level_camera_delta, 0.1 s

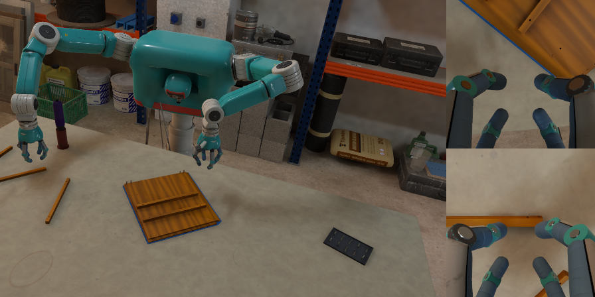R -613 840 1158, 0 100 0, 99 0 -16, 41, tips 0 -27 124, 28 0 123, 0 28 123, -27 0 123. L 30 785 1143, 0 100 1, -93 0 -37, 42, tips 0 27 123, 28 0 123, 0 -28 123, -28 0 123. Base. Camera 915, 6 53 85, 99 -12 0

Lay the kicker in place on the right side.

R500526499500499500499t500500500i500500500m500500500r500500500 L500500500500500500501t500501500r500500500 B500500500
